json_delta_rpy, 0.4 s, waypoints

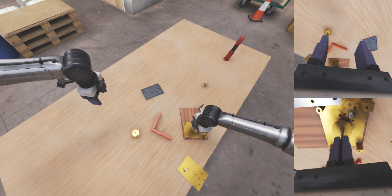R 454 -245 71, 0 0 -100, -97 -26 0, 3. L 449 250 305, 0 0 -100, 100 0 0, 56. Base. Head 8 60. Camera 226 10 727, 50 7 -87, 14 -99 0

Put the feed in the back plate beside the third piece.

{"right": {"position": {"x": 1.0, "y": -0.8, "z": -2.8}, "grip": 0.00}, "base": {"forward": -0.1, "left": -0.1, "turn_left": 0.0}}
